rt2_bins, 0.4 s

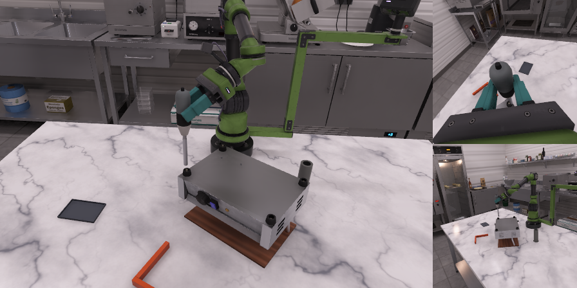R 361 -122 343, 43 -73 -53, -86 -51 0, 36. Camera 1017 -8 666, -85 -4 -53, -6 100 2

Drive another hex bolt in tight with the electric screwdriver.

0 135 130 124 128 128 128 255
